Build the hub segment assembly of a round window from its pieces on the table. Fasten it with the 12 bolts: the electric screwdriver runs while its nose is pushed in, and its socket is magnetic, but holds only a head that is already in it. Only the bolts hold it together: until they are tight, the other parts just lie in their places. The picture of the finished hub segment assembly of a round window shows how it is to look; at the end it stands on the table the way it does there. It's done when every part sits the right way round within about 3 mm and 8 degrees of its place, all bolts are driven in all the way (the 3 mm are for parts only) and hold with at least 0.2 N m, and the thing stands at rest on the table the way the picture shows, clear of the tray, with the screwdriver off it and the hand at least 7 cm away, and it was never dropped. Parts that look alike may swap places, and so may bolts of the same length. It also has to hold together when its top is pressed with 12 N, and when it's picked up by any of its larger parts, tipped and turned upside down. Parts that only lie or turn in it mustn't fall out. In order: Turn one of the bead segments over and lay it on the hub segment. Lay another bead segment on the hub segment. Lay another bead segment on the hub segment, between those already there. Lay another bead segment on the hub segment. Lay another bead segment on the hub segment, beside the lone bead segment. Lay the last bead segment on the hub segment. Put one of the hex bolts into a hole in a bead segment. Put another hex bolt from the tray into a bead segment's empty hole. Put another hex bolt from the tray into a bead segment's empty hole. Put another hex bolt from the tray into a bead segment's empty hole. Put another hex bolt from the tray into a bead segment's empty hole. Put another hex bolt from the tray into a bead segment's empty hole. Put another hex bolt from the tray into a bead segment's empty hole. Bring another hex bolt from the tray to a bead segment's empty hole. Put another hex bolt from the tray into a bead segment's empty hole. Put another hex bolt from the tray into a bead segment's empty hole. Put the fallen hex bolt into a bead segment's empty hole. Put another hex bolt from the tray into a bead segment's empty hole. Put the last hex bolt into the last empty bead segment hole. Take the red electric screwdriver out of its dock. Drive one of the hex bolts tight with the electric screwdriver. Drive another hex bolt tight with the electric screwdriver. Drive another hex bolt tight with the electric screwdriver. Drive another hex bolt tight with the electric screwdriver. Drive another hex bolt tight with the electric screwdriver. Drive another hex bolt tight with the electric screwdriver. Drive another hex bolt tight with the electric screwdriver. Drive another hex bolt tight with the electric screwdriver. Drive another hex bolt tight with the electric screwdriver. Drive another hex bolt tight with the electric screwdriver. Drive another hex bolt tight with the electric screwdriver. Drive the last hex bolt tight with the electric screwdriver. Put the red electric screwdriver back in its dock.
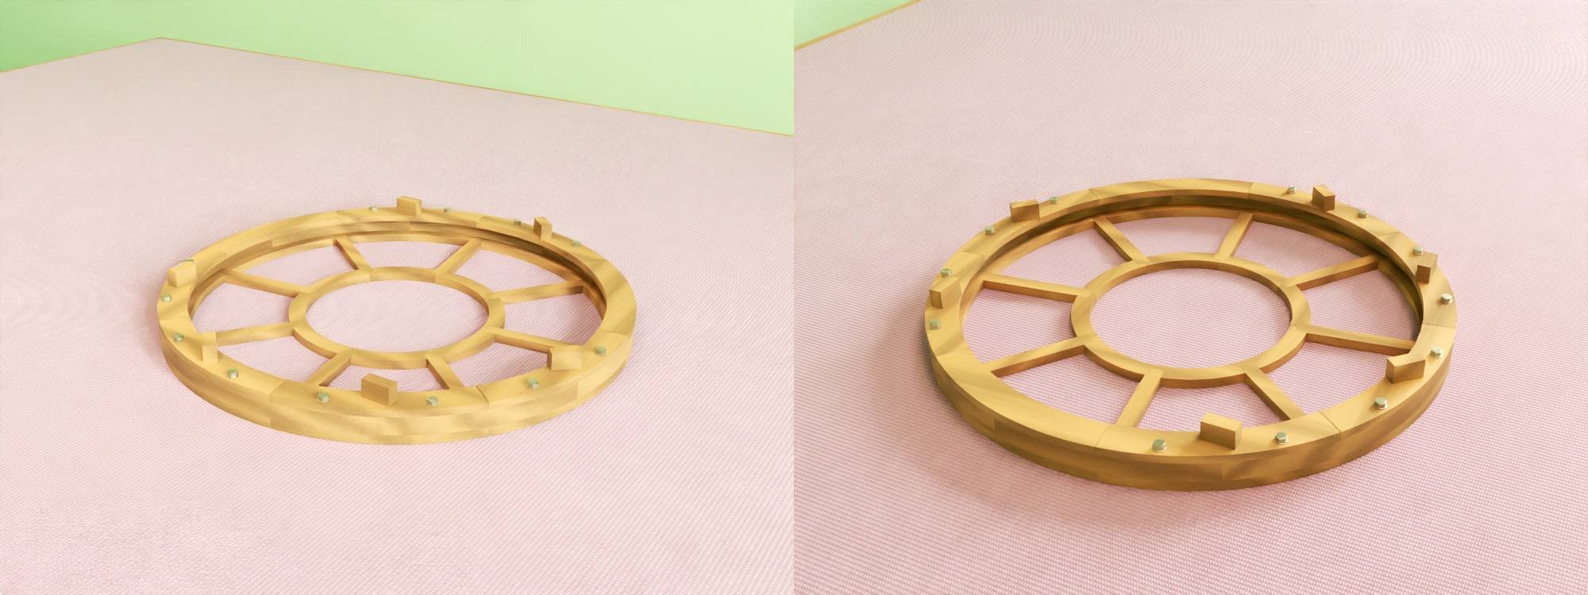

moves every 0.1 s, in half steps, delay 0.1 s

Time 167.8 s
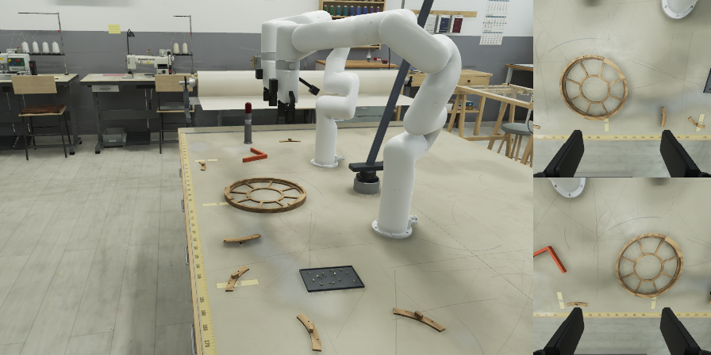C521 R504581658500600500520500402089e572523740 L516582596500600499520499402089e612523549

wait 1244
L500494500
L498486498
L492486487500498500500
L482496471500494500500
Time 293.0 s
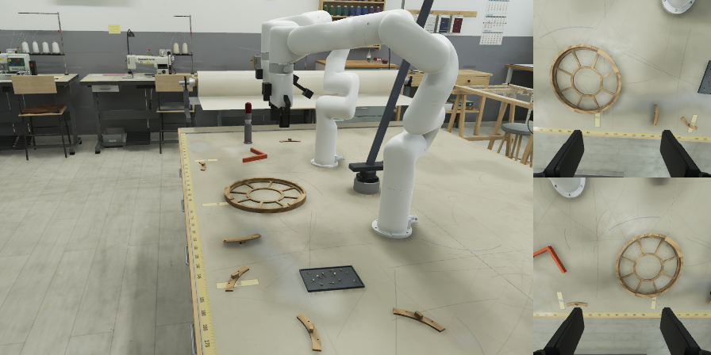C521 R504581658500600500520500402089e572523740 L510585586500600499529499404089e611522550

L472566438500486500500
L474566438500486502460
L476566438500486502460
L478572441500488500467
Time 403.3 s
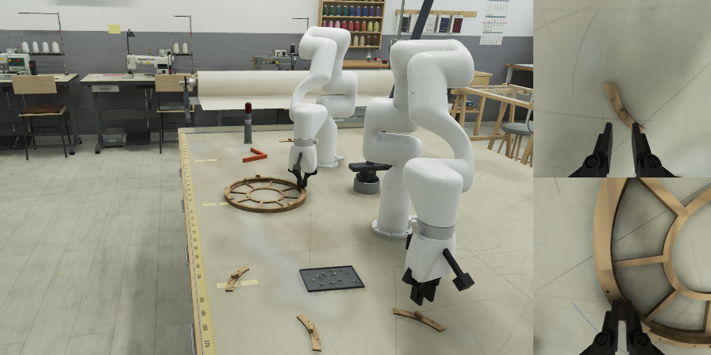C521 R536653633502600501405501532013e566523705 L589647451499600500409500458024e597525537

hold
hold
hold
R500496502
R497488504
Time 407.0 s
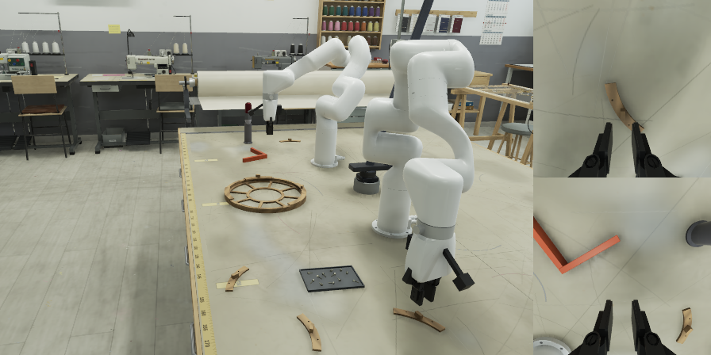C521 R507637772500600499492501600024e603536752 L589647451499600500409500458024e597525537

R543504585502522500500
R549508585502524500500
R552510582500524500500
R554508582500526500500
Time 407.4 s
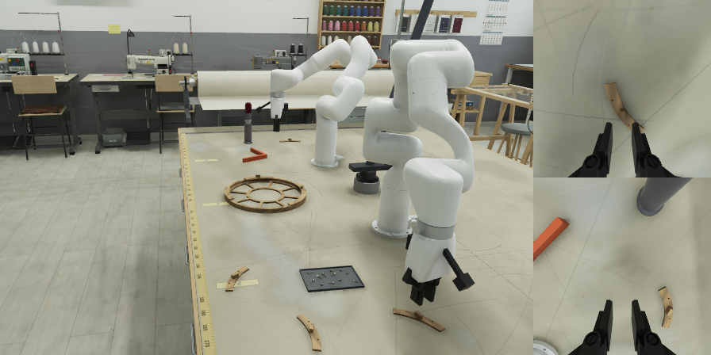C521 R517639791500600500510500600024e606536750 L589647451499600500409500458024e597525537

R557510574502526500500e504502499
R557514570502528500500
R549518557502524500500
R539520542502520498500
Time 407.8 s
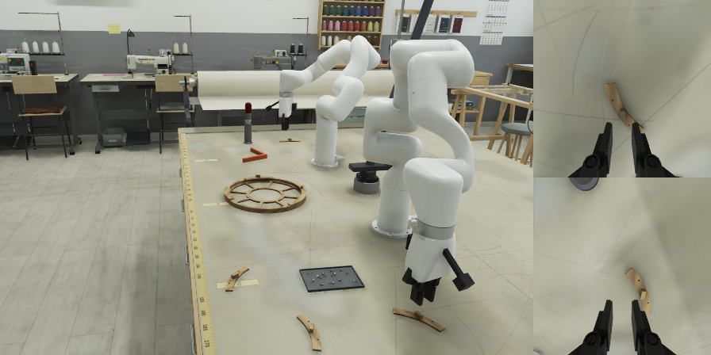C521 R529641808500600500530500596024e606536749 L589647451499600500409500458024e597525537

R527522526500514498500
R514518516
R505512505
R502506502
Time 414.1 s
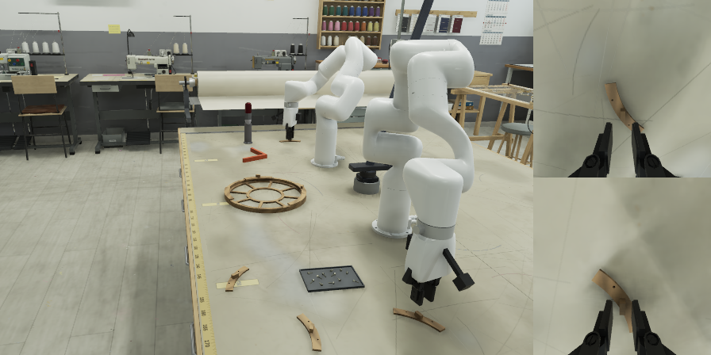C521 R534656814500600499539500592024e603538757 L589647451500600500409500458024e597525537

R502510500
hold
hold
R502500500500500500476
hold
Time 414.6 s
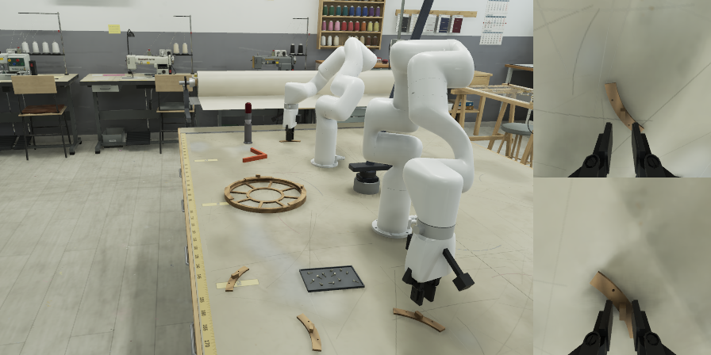C521 R535657814500600500539500592024e602539758 L589647451499600500409500458024e597525537

R500500500
hold
hold
hold
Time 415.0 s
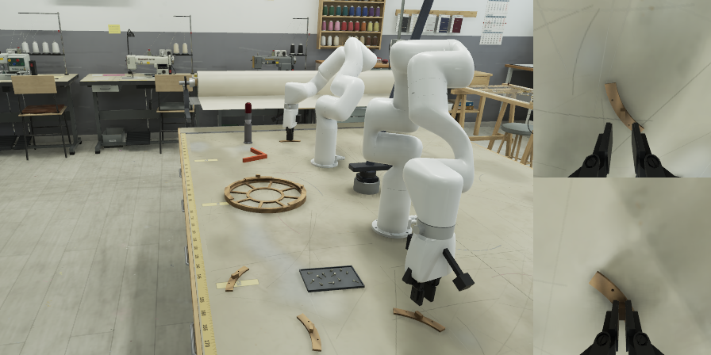C521 R535657815500600500539500592007e602539758 L589647451499600500409500458024e597525537

hold
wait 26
R500498500
R498492498
R493484493
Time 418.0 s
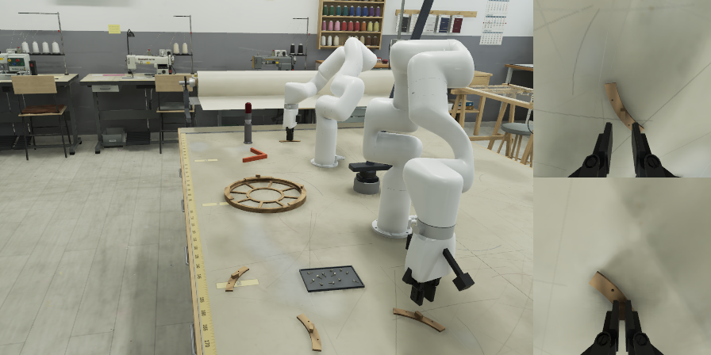C521 R535657814500600500539500592007e602539758 L589647451499600500409500458024e597525537

R482476481500502500500
R470470468500504500500
R458470452500508500500e491484479
R448470438500510500500
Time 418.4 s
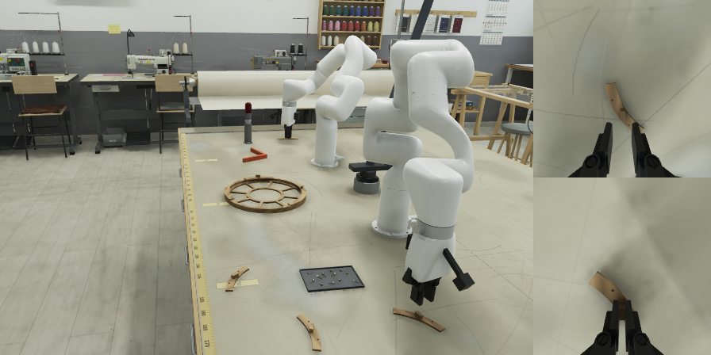C521 R531653811500600500541500591007e601536755 L589647451499600500409500458024e597525537

R441472426500510500500
R444476422500510500500
R445480414498512500500e492490487
R449482410498512500500
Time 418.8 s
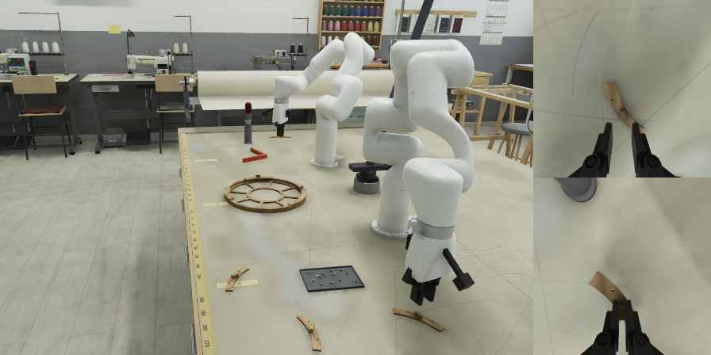C521 R519647796500600501547500588007e598532750 L589647451499600500409499458024e597525537

R454486405498510500500
R460490406500510500500e497496494
R464490408500510500500
R462490404500510500500
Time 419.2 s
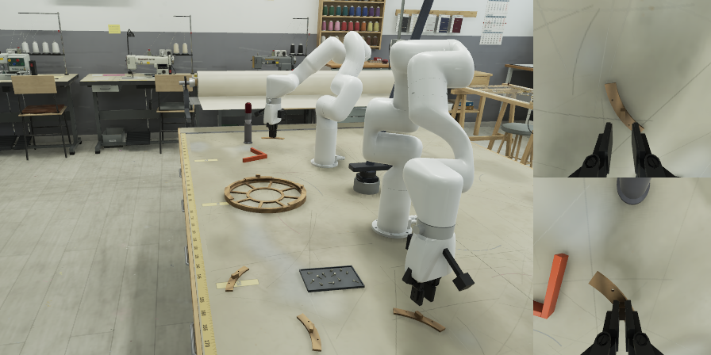C521 R510644776500600500555499584007e597531747 L589647451499600500409500458024e597525537

R466492405498510500500
R473496403498510500500
R479496402500512502500e491498505
R485496399500512500500
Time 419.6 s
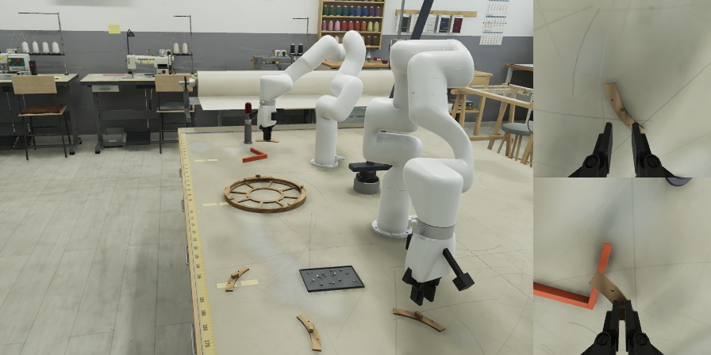C521 R502642756500600500561500579007e594530746 L589647451500600500409500458024e597525537

R487496399498510500500
R493498402498510500500
R497498403498510502500
R503500404500510500500e481496504
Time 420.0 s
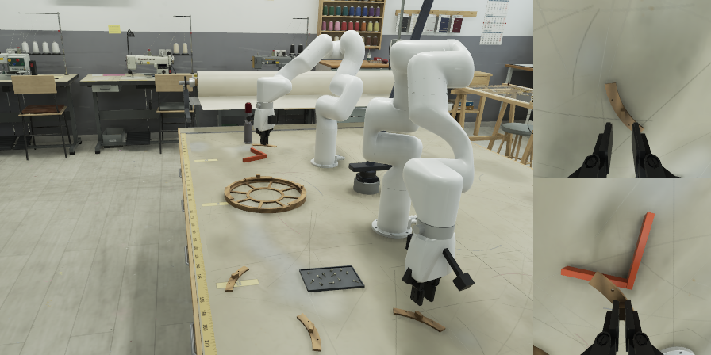C521 R500641734500600500568499574007e591528746 L589647451500600500409500458024e597525537

R503500402498510500500
R508500398498510500500
R512498399498512500500
R517500403498512500500
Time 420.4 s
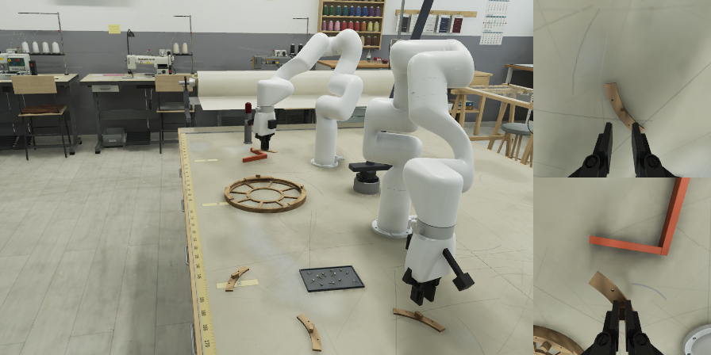C521 R501641712500600500573500568007e586527746 L589647451500600500409500458024e597525537

R519502404498512500500
R523504402500512500500
R527504407498512502500e468490480
R533506404498512502500
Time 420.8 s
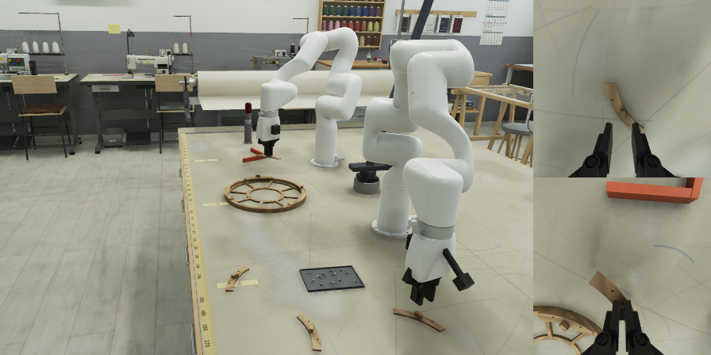C521 R505641692500600501579499561007e579524741 L589647451500600500409500458024e597525537

R537508406498512500500
R540512411500512500500
R541516417498514500500
R542520425498514500500
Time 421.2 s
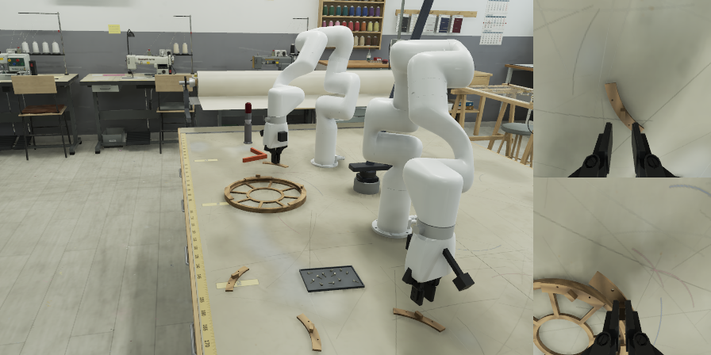C521 R513643672500600501585500553007e573522734 L589647451500600500409500458024e597525537

R534522440498512500500
R526522457498508500500
R516520474
R506514489
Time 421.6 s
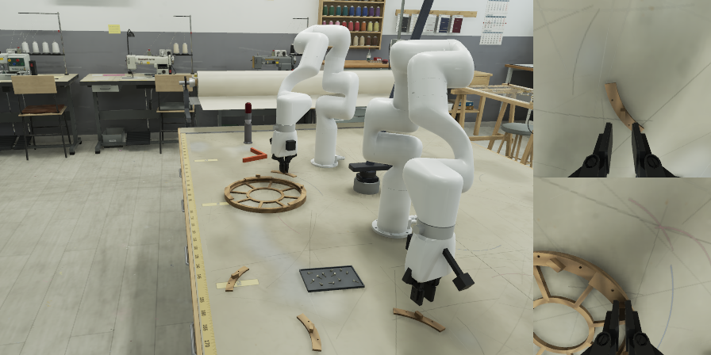C521 R521648658500600500589500546007e568521724 L589647451500600500409500458024e597525537

R503510496500500500500
hold
R500500500
hold
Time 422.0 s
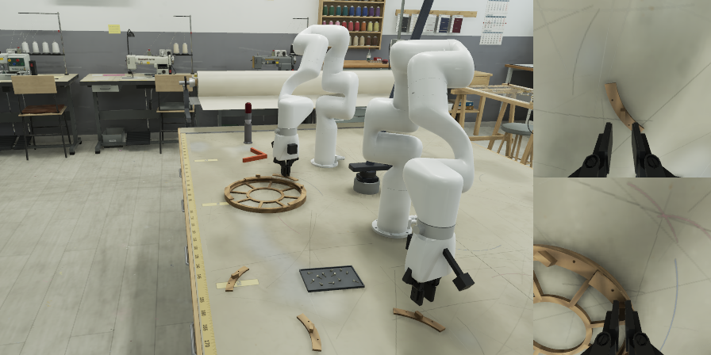C521 R522650657500600500589500545007e567521721 L589647451499600500409500458024e597525537

R500500500
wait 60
R500504500500502500500
R498508502
R498512502
R498510500
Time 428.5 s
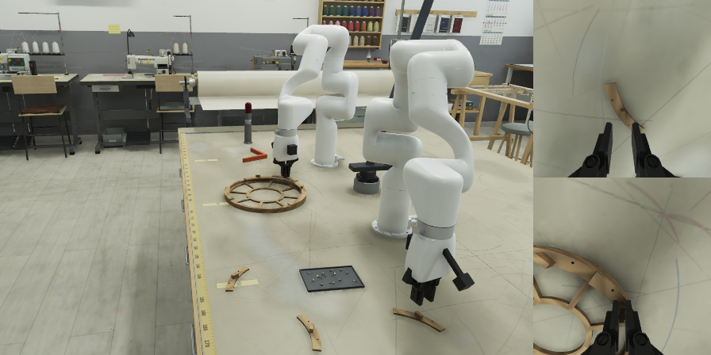C521 R521651657500600500589500545007e566521721 L589647451499600500409500458024e597525537

R500506500
R500504498
hold
R499502496
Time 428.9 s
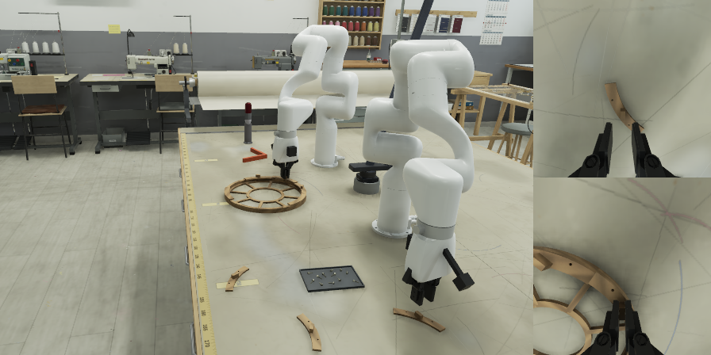C521 R521653657500600500589500545007e565521719 L589647451500600500409500458024e597525537

hold
R498500498
R498502498
R498502498
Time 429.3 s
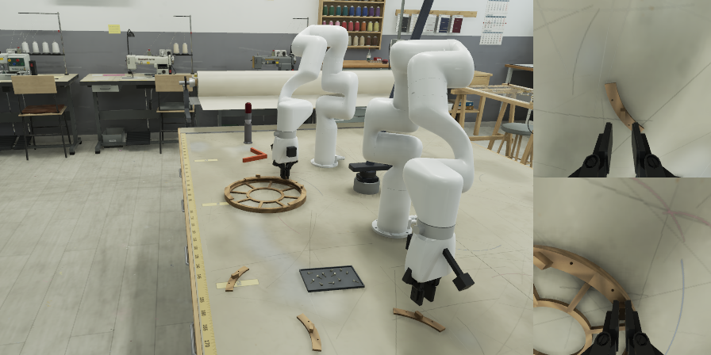C521 R521653656500600500589500545007e565521718 L589647451499600500409500458024e597525537

R500504500
R500506500
R500508500500500498500
R500500500500500500500
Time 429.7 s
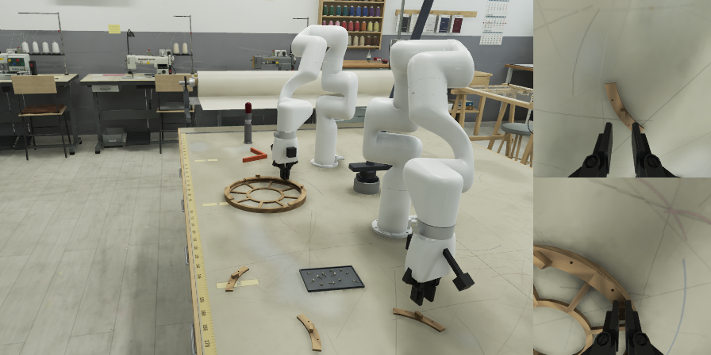C521 R521653656500600500589500545007e565521718 L589647451499600500409500458024e597525537

hold
hold
hold
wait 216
R500500500500500498517 L500502500
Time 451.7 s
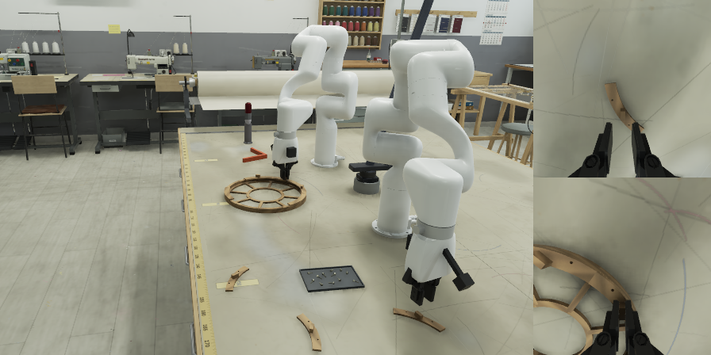C521 R521653656500600500589500545007e565521718 L589647451499600500409500458024e597525537

L500512500
R500498500 L500522500
R500492502 L500530500
R497484504 L500530500
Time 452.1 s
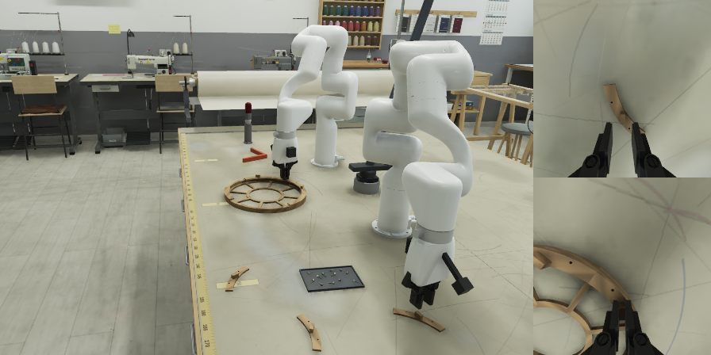C521 R521653656501600500590499545009e565521718 L589650451500600500409500458024e597526535

R491472507 L498528500
R480458511 L498526500
R465444522 L498520498
R455438536 L500516500
